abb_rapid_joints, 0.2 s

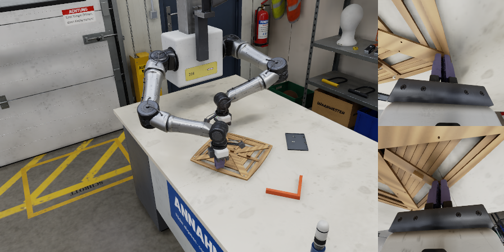R joints 67 36 -78 81 -108 86 148, 591 -227 30, 0 0 -100, 97 -24 0, 5. L joints 84 8 -111 111 76 -71 10, 354 -46 25, 0 0 -100, -99 11 0, 5. Torso joints 260. Base. Camera 1524 -851 896, -77 40 -51, 49 87 -6
T_ROB_R: MoveAbsJ [66.9,36.0,-77.8,81.3,-108.0,85.6,147.8], vmax, fine, tool0;
T_ROB_R: g_MoveTo 5.0;
T_ROB_L: MoveAbsJ [84.0,8.0,-111.4,111.1,75.8,-71.4,10.5], vmax, fine, tool0;
T_ROB_L: g_MoveTo 5.2;
Set_torso [260.0];
Set_base [0.0,0.0,0.0];

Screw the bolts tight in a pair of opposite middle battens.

T_ROB_R: MoveAbsJ [66.1,36.0,-76.8,81.3,-108.7,85.9,157.8], vmax, fine, tool0;
T_ROB_R: g_MoveTo 6.2;
T_ROB_L: MoveAbsJ [84.1,8.2,-111.4,111.3,75.8,-71.4,10.4], vmax, fine, tool0;
T_ROB_L: g_MoveTo 17.2;
